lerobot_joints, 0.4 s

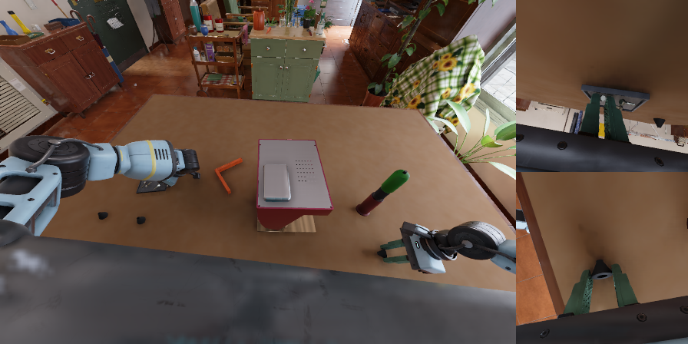R joints 83 83 -102 113 -90 44 -61, 324 -382 21, 3 34 -94, 100 -10 -1, 29. L joints 96 35 -120 72 53 -88 -37, 526 452 18, 3 77 -64, -100 3 0, 8. Torso joints 457. Base. Camera 156 8 605, 60 6 -79, 11 -99 0
{"right_j1.pos": 82.7, "right_j2.pos": 83.4, "right_j3.pos": -101.9, "right_j4.pos": 113.3, "right_j5.pos": -90.0, "right_j6.pos": 44.2, "right_j7.pos": -61.4, "right_grip.pos": 26, "left_j1.pos": 95.9, "left_j2.pos": 34.9, "left_j3.pos": -120.1, "left_j4.pos": 71.7, "left_j5.pos": 52.5, "left_j6.pos": -87.5, "left_j7.pos": -36.9, "left_grip.pos": 8, "t1.pos": 456.8, "forward.pos": 0.0, "left.pos": 0.0, "turn_left.pos": 0.0}

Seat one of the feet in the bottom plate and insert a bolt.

{"right_j1.pos": 83.0, "right_j2.pos": 84.1, "right_j3.pos": -101.5, "right_j4.pos": 114.0, "right_j5.pos": -89.9, "right_j6.pos": 44.9, "right_j7.pos": -61.3, "right_grip.pos": 23, "left_j1.pos": 96.6, "left_j2.pos": 35.6, "left_j3.pos": -119.9, "left_j4.pos": 73.2, "left_j5.pos": 52.7, "left_j6.pos": -87.9, "left_j7.pos": -36.8, "left_grip.pos": 6, "t1.pos": 456.8, "forward.pos": 0.0, "left.pos": -0.1, "turn_left.pos": 0.0}
